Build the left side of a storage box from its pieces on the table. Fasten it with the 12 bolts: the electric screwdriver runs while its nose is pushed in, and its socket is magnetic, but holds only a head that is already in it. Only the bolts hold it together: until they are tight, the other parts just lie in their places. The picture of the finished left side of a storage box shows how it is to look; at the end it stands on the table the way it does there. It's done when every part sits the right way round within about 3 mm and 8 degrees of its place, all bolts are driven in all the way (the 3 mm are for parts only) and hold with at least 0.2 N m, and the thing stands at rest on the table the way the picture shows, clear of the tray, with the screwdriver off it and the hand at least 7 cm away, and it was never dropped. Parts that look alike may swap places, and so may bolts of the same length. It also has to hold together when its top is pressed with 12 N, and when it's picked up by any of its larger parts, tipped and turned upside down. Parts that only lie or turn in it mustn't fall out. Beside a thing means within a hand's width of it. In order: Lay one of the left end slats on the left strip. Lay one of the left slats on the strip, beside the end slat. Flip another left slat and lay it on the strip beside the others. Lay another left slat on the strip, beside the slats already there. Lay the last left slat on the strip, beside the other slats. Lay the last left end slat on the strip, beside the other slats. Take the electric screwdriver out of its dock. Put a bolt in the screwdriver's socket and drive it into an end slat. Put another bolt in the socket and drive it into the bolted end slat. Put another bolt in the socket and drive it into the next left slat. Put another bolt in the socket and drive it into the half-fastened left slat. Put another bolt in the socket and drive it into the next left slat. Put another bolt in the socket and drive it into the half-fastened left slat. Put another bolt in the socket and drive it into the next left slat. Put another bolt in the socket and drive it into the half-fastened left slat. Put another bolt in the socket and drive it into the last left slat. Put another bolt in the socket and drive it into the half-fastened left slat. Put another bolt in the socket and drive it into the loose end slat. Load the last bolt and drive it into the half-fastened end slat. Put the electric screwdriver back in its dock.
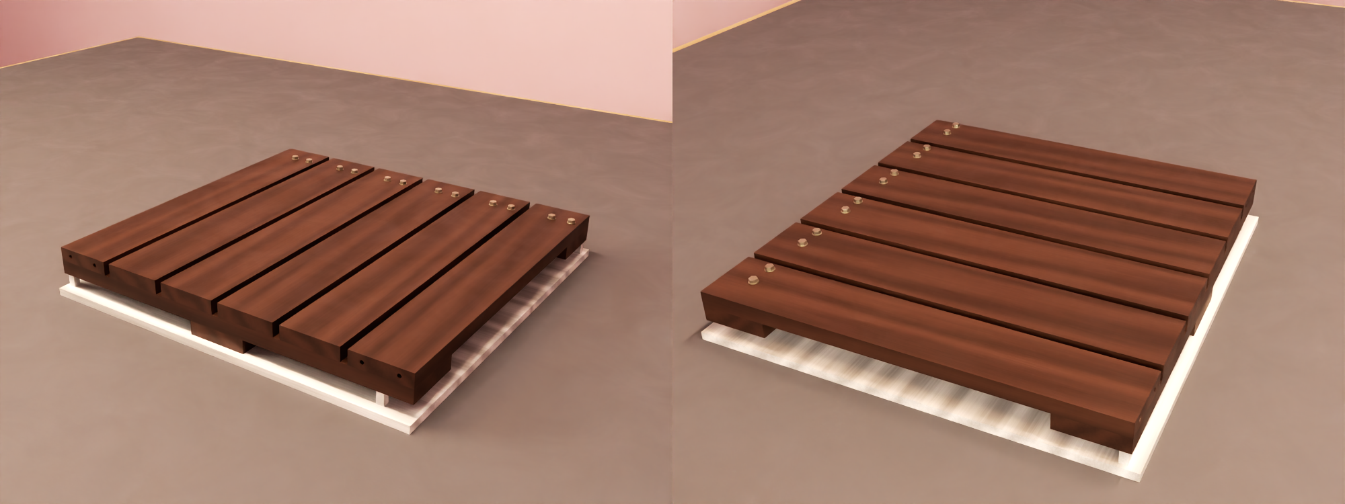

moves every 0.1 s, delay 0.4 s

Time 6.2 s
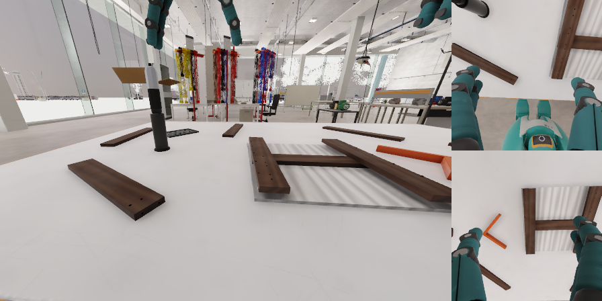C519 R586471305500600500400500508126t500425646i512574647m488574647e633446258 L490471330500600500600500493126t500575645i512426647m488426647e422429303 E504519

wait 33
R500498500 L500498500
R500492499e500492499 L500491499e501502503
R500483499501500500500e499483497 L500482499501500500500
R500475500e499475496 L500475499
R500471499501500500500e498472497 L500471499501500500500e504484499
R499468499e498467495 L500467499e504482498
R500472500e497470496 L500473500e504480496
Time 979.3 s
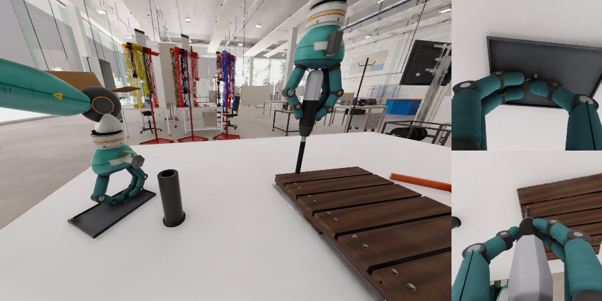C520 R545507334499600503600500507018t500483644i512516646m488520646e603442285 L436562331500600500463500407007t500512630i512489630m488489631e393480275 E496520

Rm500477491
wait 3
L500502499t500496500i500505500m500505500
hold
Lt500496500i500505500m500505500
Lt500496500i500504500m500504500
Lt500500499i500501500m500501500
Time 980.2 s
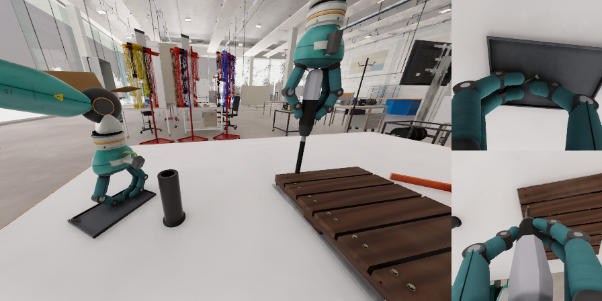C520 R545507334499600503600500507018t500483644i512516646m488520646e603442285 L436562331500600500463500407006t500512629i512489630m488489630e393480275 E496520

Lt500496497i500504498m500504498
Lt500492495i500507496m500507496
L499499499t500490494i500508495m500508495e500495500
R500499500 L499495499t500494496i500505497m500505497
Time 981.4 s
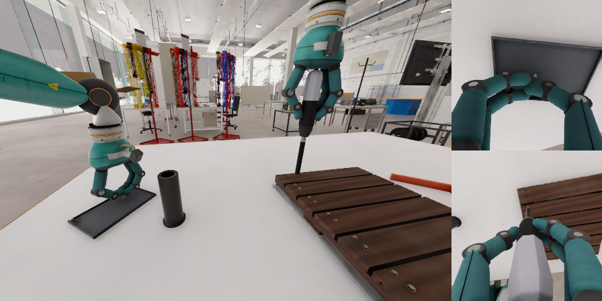C520 R545508334500600503600500507018t500483644i512516646m488520646e603442285 L436558330500600500463500407000t500505628i512496630m488498629e392477274 E496520

hold
hold
hold
hold
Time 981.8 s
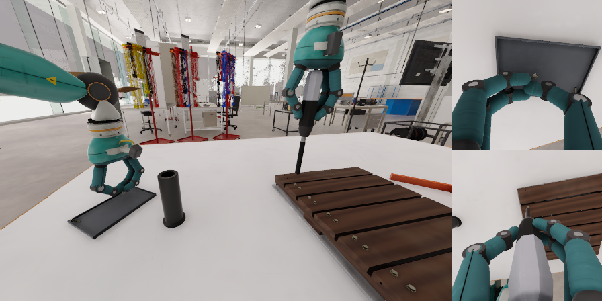C520 R545508334499600503600500507018t500483644i512516646m488520646e603442285 L436556331500600500463500407000t500505629i512496630m488498629e392476274 E496520

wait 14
R498499498500500501500 L500497499
R494498496500500503500 L501493498
R487498491500499507500 L503487494500497498500
R481498486500498511500 L506481488500492496500
R475498482500498514500 L511477481499484492500
R470496479500498516500 L515477474497474487500
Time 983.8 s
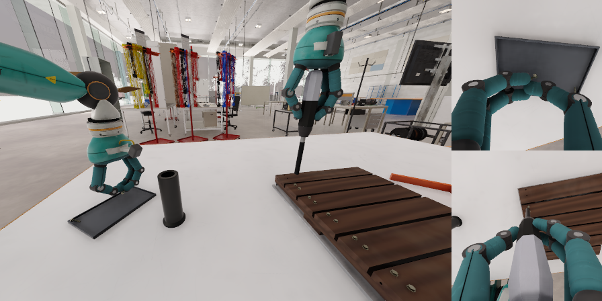C520 R544508333498600502600501507018t500483644i512516646m488520646e603443285 L436555330500600500463500407000t500505629i512496630m488498629e392476274 E496520

R467496477500498517500 L518481469495466483500
R467496476500497518500 L520483467492459479500
R468495475500497519500e510505493 L521485465488456476500
R469495476500498518500 L521486464484457476500t500494496
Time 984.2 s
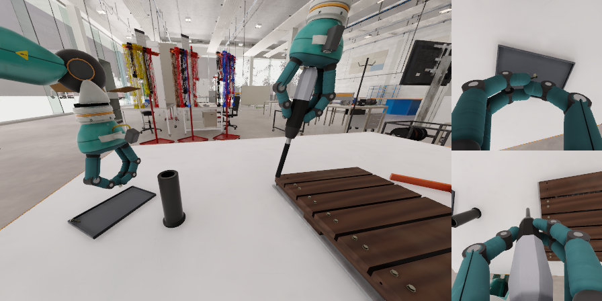C520 R535507327481598503598519510018t500483644i512516646m488520646e606444283 L440547324509600500481502402000t500505629i512496630m488498629e387472271 E496520

R468497476500498518500 L520487465482460477500e480493468
R468498475500498518500m500477490 L518489469482466479500
R468497476501498518500 L513492477485475484500
R468496476501498518500 L508494485489483489500i500505497
